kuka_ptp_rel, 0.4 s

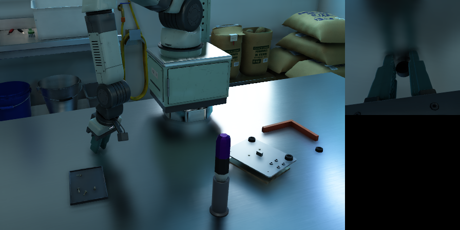R joints 61 59 12 119 96 -34 -5, 172 -377 777, -34 -22 -91, 55 -83 0, 22. Camera 1160 -483 1364, -84 30 -44, 34 94 -1

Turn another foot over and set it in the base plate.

PTP_REL {A1 1.57, A2 -3.66, A3 1.42, A4 2.77, A5 1.25, A6 1.68, A7 -1.84}
GRIP(0.3)
